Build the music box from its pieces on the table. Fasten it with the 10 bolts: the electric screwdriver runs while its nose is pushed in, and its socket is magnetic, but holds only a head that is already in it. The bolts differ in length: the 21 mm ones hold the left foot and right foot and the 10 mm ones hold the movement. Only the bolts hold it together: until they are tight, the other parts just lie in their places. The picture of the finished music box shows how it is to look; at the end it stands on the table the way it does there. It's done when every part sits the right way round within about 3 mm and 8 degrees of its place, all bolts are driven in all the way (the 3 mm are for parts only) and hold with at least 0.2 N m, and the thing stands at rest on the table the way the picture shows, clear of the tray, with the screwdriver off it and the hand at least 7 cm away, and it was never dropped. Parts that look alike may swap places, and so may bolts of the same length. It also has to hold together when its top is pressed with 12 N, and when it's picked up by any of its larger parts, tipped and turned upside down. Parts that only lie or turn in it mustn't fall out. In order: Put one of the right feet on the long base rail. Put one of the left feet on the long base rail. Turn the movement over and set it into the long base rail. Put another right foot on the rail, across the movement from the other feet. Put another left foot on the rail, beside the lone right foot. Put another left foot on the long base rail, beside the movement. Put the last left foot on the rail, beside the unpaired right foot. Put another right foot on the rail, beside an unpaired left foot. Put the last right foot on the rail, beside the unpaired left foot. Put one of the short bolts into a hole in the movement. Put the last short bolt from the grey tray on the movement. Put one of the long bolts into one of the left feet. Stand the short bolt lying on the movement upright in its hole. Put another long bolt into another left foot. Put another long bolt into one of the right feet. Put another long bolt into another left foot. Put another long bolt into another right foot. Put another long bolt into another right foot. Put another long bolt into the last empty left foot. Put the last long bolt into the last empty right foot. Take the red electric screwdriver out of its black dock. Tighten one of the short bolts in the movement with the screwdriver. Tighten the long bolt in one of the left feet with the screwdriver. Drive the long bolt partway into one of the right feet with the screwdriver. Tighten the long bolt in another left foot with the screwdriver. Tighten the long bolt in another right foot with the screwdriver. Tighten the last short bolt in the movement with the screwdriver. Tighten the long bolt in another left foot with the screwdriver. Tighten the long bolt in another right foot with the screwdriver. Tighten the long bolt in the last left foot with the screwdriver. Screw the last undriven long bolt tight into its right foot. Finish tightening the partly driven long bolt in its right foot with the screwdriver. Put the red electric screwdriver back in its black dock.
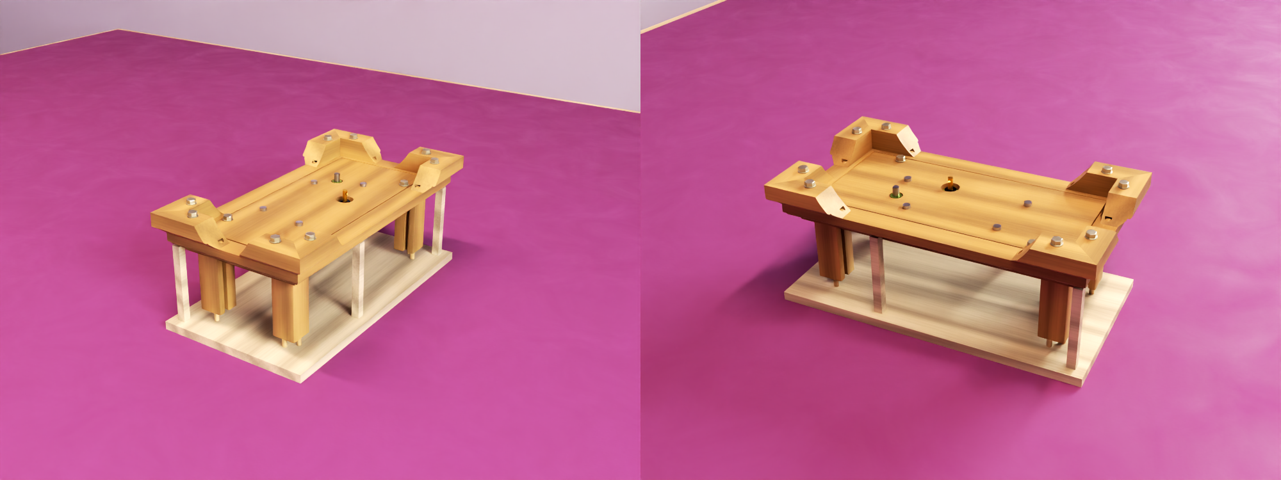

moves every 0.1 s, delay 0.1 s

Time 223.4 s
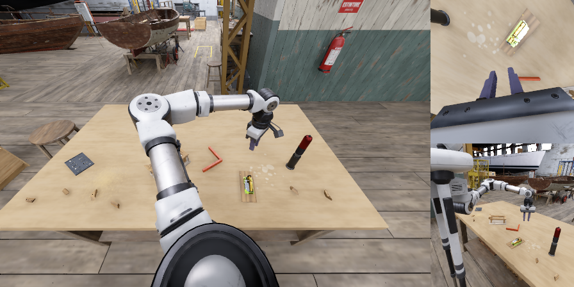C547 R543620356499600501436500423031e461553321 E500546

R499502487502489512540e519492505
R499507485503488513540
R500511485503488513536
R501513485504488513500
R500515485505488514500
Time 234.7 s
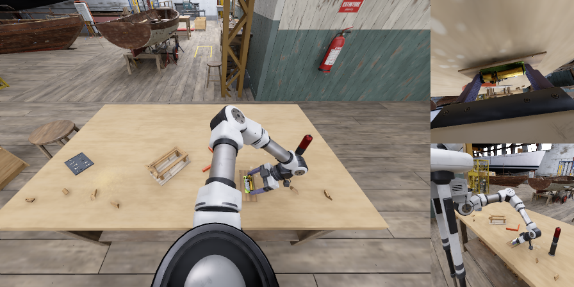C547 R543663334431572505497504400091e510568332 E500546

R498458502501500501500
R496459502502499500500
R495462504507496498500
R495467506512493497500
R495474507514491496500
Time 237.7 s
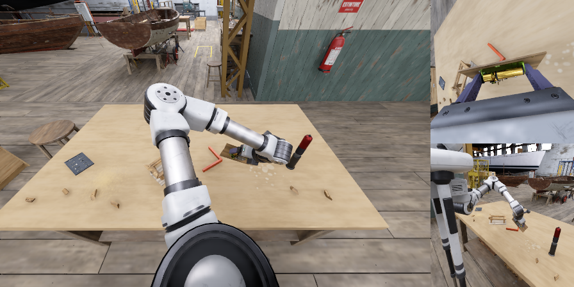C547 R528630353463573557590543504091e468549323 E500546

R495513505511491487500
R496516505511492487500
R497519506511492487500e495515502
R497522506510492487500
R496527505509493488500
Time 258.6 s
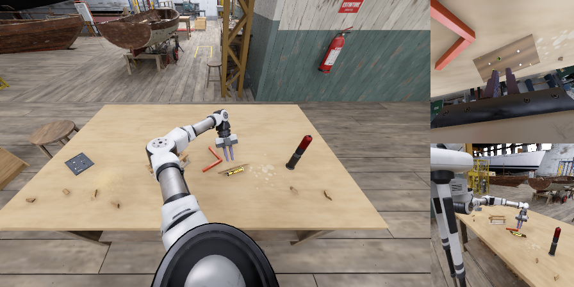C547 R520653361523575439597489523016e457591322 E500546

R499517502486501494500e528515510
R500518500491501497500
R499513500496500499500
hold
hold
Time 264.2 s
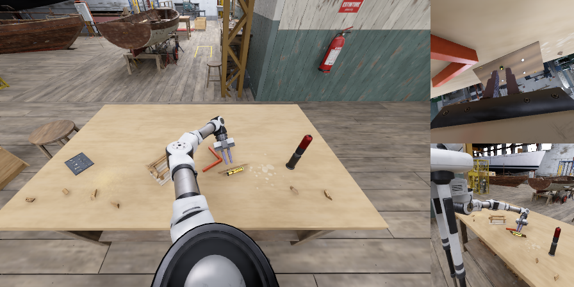C547 R519661361528561426596486524016e469599325 E500546

R504511487
R504508490499500499484
R502504495
R500501499500500500500
hold
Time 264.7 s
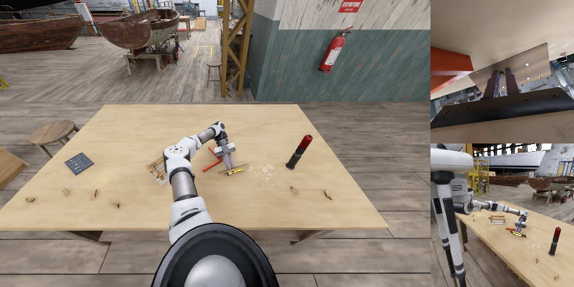C547 R521665356529559424595486526008e466602323 E500546

R500500500
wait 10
R500500500501500500500
R500499500504500500500
R500498500507500501500
R500498500512500501500
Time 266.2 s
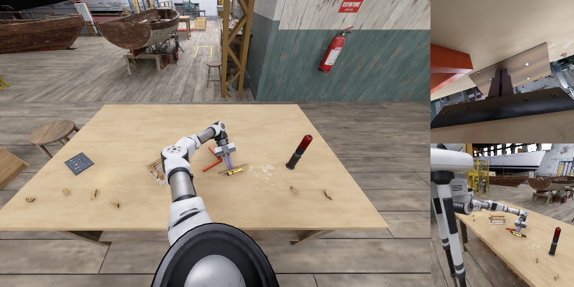C547 R521665356529562427596485525002e465601323 E500546

R500497499516500501500
R500496499518500501500
R499495499519500500500
R500495498519500500500
R501495498518499501500
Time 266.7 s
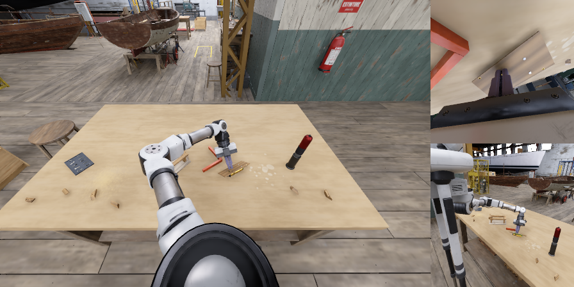C547 R521663356527582450596480520002e451594317 E500546

R501497498518499503500
R501498498518499504500
R501497498517499506500
R501496497516498508500
R501494497514497510500
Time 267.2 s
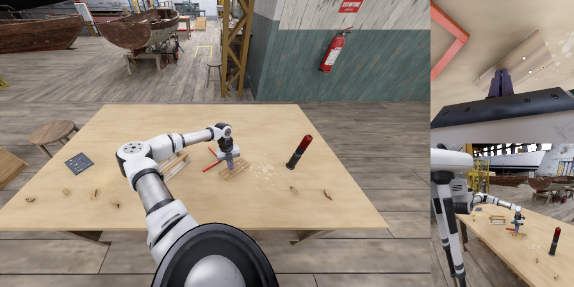C547 R521662355520596480597482515002e441586311 E500546

R501492497512496512500
R501488498509496513500
R499482499507496511500e510479507
R490475501504496507500
R480470503501496502500
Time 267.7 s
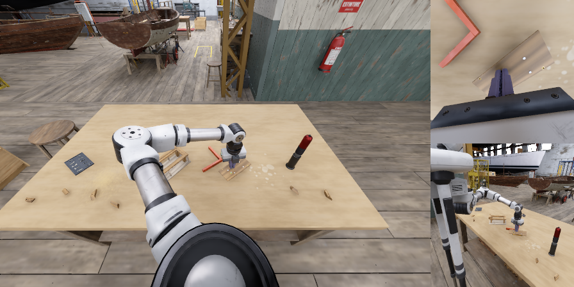C547 R521655353501600499598499520002e443573314 E500546

R470472504499495500500
R463477503499494500500
R461481503500494500500
R460484504500494500500
R459487504500493500500
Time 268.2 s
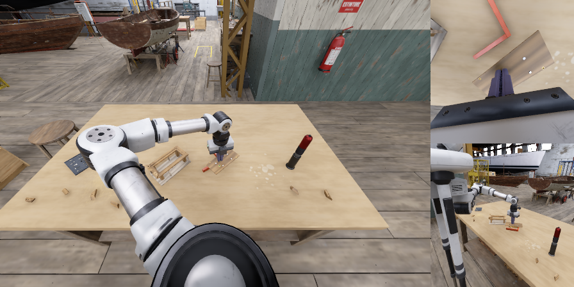C547 R503642355500600499595500530002e434564304 E500546

R457489504500493500500
R457491503500494500500
R457493503500494500500
R458494503500493500500
R457494504500493500500
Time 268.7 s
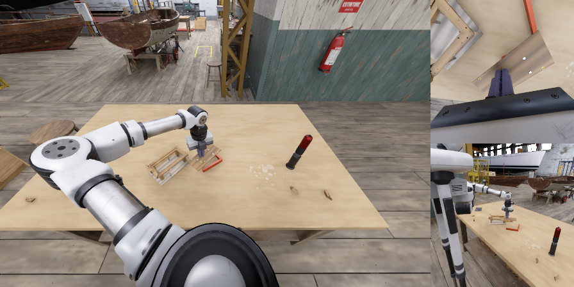C547 R480638357500600499591500541002e425561290 E500546

R456494504500494500500
R456495504500494500500
R456497503500493500500
R457500502500493500500
R457502502500493500500
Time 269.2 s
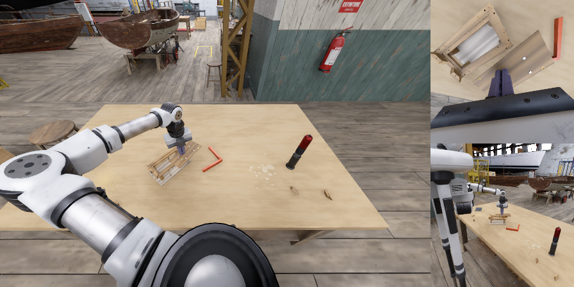C547 R457635359501600499585500552002e419560280 E500546

R458504504500493500500
R459508505500493501500
R463513504500494501500
R474516502500496500500
R485516501
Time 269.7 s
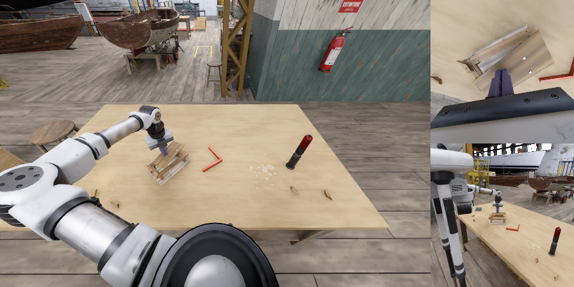C547 R436640361500600499578500562002e416563275 E500546

R494510501501499500500
hold
hold
hold
hold
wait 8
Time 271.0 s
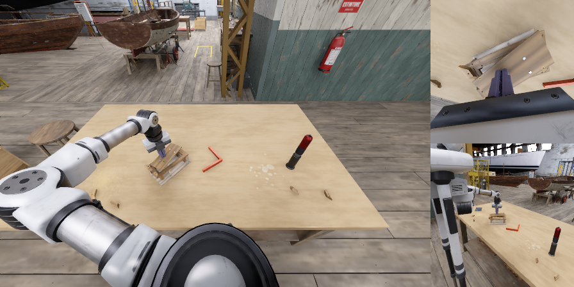C547 R433644361500600500577500563002e416566275 E500546

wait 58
R500499500500501500500
R498499501501505501500
R497499502502510501500
R498500501502513501500
R500502501503514502500
R501505501503513502500
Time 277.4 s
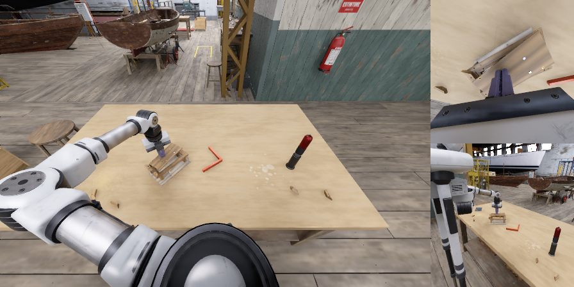C547 R432644362499600502585500553002e416566274 E500546

R501508500502510501500
R501510500501505500500
R501510500
R500508500
R500505500
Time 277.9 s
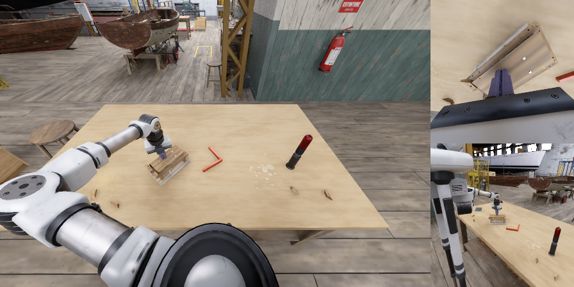C547 R433648362498600505592500540002e415569273 E500546

R500503500
R500503500
R500502499
R500500499
R499499499
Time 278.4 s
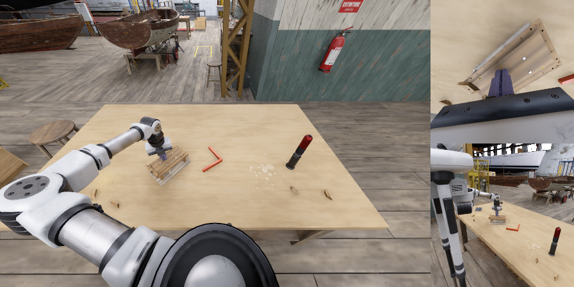C547 R433651362498600505592500540002e415570273 E500546

R499499499
R499500499499500501500
hold
R500501500498501501500
R501501500498500501500
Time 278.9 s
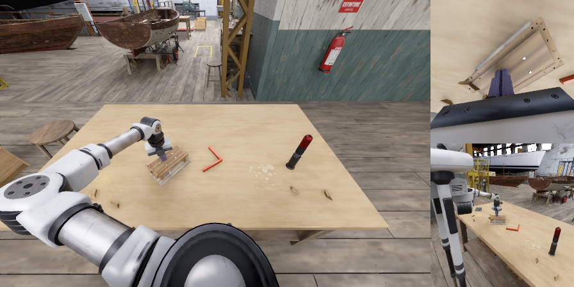C547 R432651362497600504592501540002e415569274 E500546

R501500499499500501500
R501499499
R501500499
R502500499
R501501499498500498500
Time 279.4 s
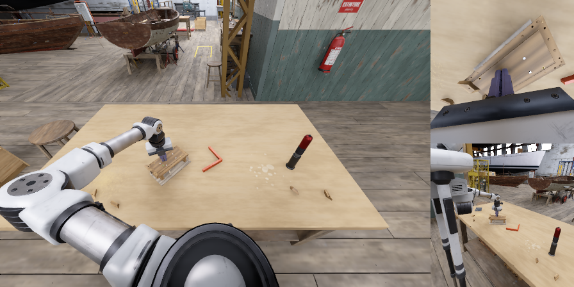C547 R433651361495600503592503540002e415569275 E500546

R500501500497500497500
R500502500497500497500
R500502500498500497500
R500501500498500498500
hold
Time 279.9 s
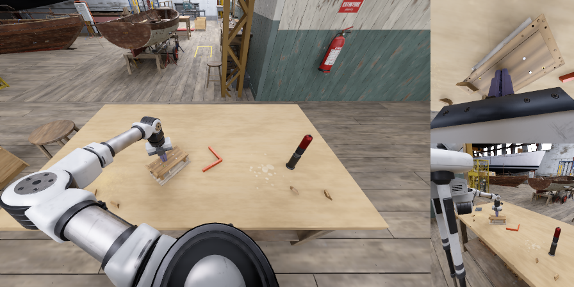C547 R433652361500600499592500540002e416571276 E500546

R500500501
hold
hold
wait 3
Re503484504
hold
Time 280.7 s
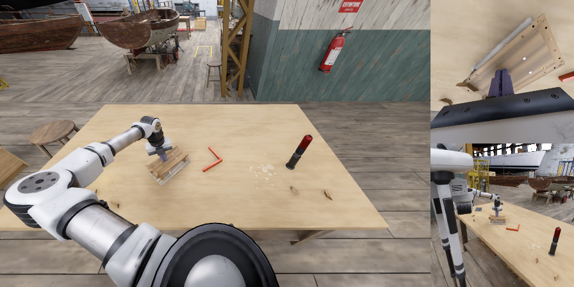C547 R433652361501600498592500539002e416571277 E500546

R500501500500500500514
R500501500501500500511
R500500501
R500494501
R500488501
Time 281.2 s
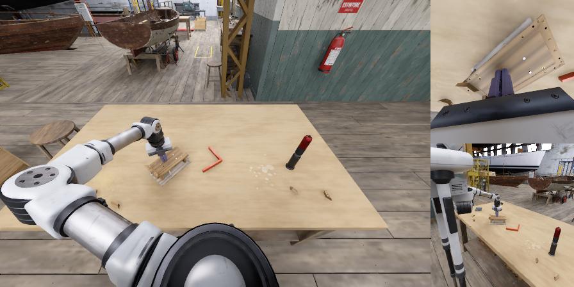C546 R433653362501600498592500539002e417568278 E500546

R500482500
R500483499
R500490500
R500497500
hold
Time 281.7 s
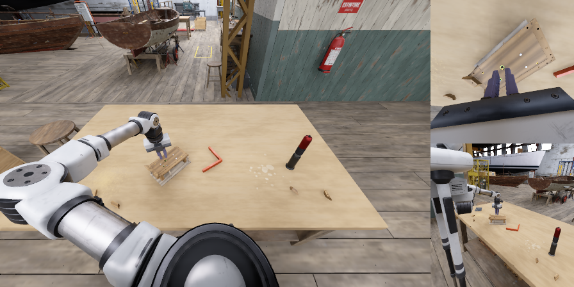C546 R433646362501600499592500539013e417564277 E500546

hold
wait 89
R500499500500499500505
R498494497500498500500
R494486492500497500522
R485484483501493500500
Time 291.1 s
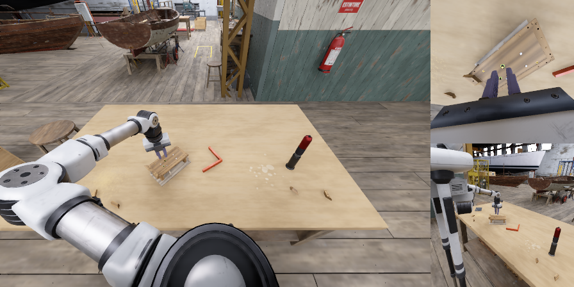C547 R432644361501600499591500541025e417563276 E500546

R476487474501489500511
R469492467500486500500
R466497465500485500500
R464502464500485500500
R465505464500486500500
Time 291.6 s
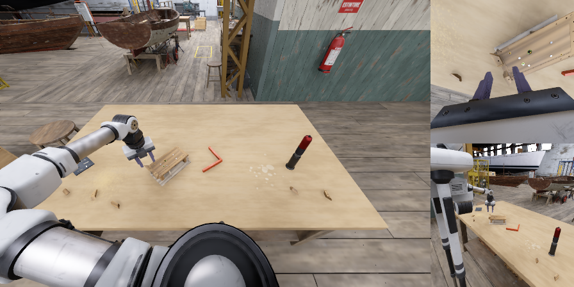C547 R416640343501600500578500563044e412558256 E500546

R466507464500486500500
R467507465500486501500
R468509466500486501500
R468512466500486500500
R469517465500486500500
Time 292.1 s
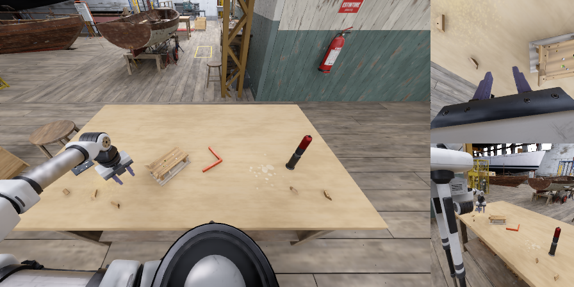C547 R400643326500600501561500579044e411558242 E500546

R470520465500487500500
R473523468500487500500
R475527472500487500500
R482526480500491500500
R490522489
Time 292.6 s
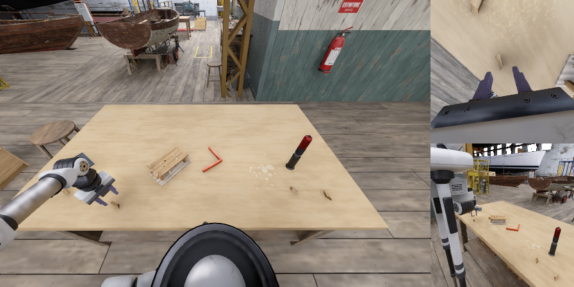C547 R385656310500600501540499592044e411563230 E500546

R496515496500499501500
hold
hold
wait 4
R500500499
hold
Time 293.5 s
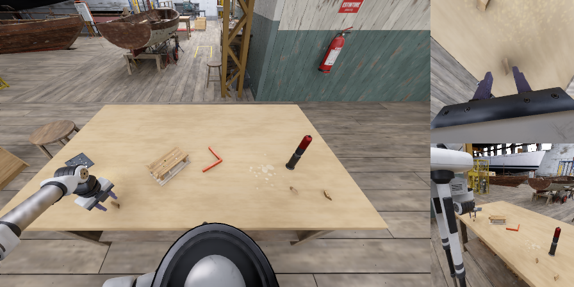C547 R383661308499600501538500592044e411567229 E500546

hold
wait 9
R500504500
R500511498499499499500
R500516497
R501516498
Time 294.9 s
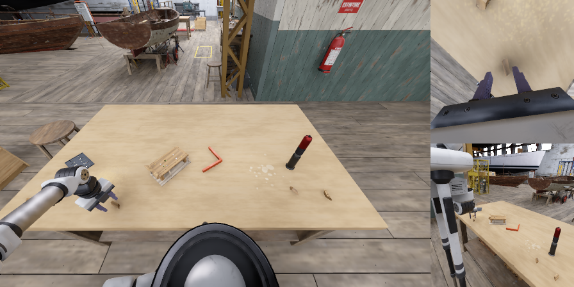C546 R383663307500600500538500593044e411568229 E500546

R501511499
R499505498
R499500497
R499497496
R498496496
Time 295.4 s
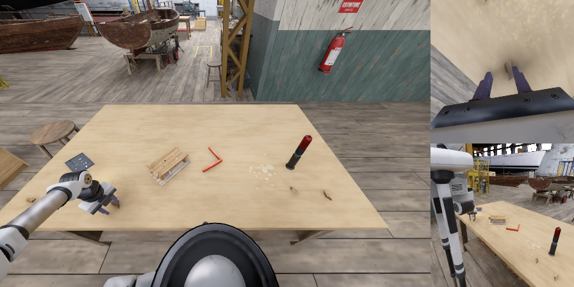C547 R383668306500600500537500593044e411570229 E500546

R498497495
R498498495
R498498495
R497499495
R497500494
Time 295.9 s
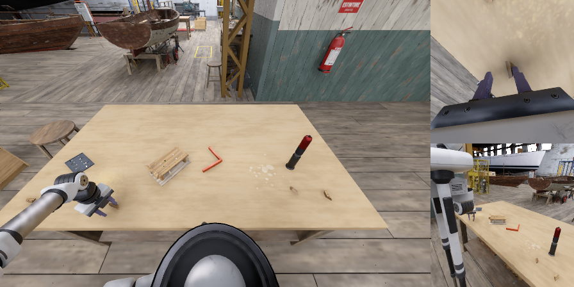C547 R382666304500600500537500593044e411569227 E500546

R499502498
R504504508
R506507513
R504509510
R502507505
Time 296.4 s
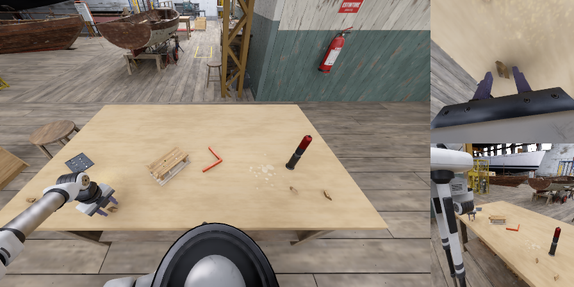C547 R383668306500600500537500593044e411571229 E500546

R502503504
R502500504
R501498504
R501496504
R501496504
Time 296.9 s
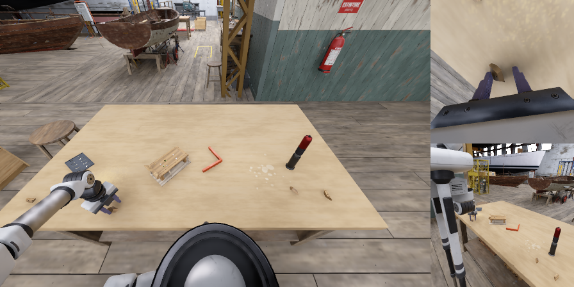C547 R384669308500600500537500593044e410571231 E500546

R502497504
R502498504
R501497502
R500493497
R500491492500500500496
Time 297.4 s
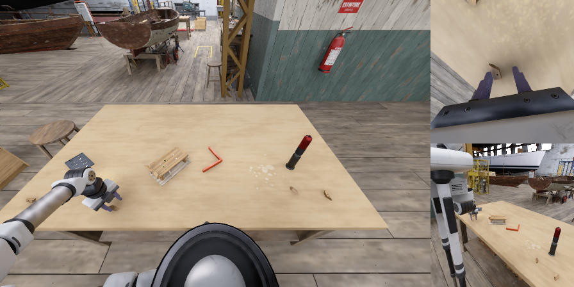C547 R385667310500600500537500593044e410570232 E500546

R500491490
R500493492
R500497496500500500506
hold
hold
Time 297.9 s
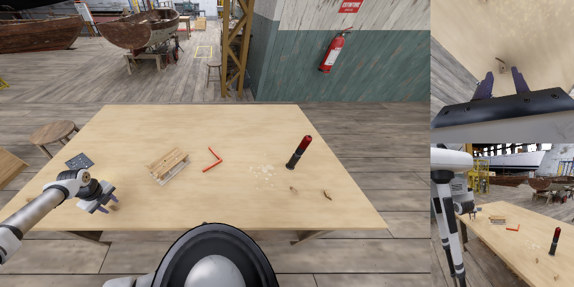C547 R385664306500600500537500593040e411567228 E500546

R500500500
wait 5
Re502475514
hold
R499499500
hold
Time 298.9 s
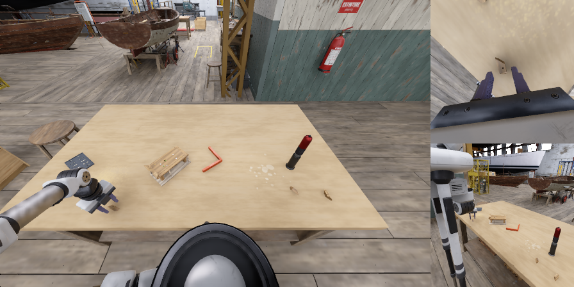C547 R385663306500600500537500593040e411561232 E500546

hold
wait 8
R500500500500500500492
R500504500
R499510500
R499514500
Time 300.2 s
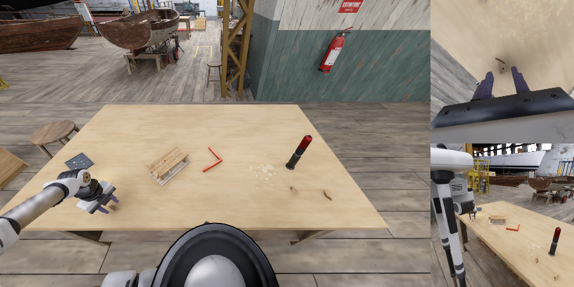C547 R385665306500600500537500593040e411561232 E500546

R500513500
R500509500500500500476
R500504500
hold
hold
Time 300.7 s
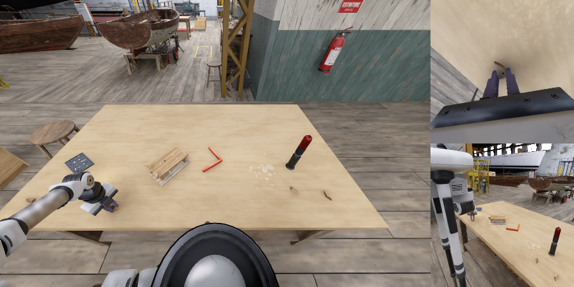C547 R384669306500600500537500593016e411565233 E500546

hold
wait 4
Re500494505
hold
hold
hold
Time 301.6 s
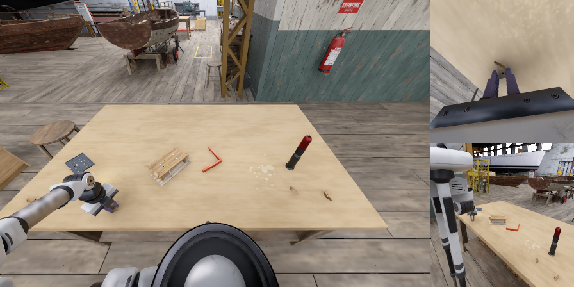C547 R384670306500600500537500593016e411563234 E500546

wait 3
R500500501
R501491502500501500500
R503480505500503500500
R508472511500508500500
R512470518500514500500
R516474522500517500500
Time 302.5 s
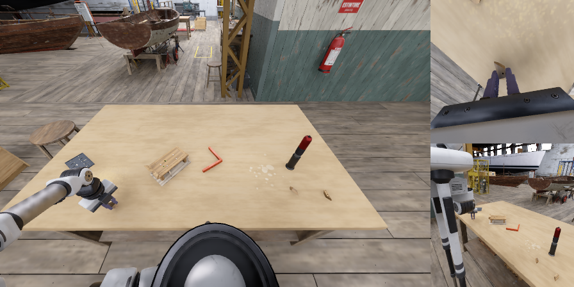C546 R386663308500600500543500590016e412559234 E500546

R517478523500518500500
R519482525500519499500
R518484527500519499500
R519486527500519500500
R519488526500519500500
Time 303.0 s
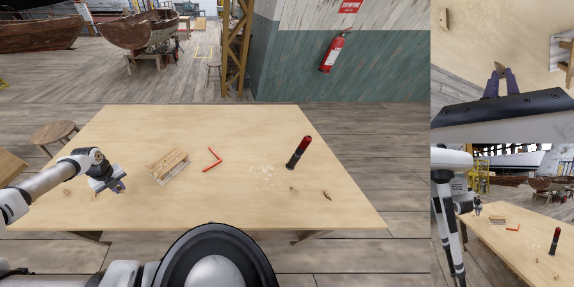C547 R396650323501600500573500568016e413554243 E500546

R519489527500519500500
R518490529500518500500
R518491529500518500500
R519493528500518500500
R519494528501519500500
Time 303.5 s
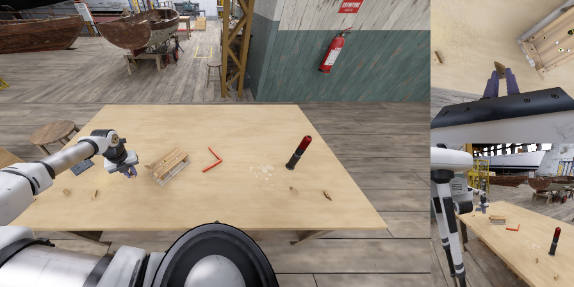C547 R405645336500600499591500542016e413554252 E500546

R519494530501519500500
R518494529500518500500
R517495528500518500500
R519496528500519500500
R521496529500519500500
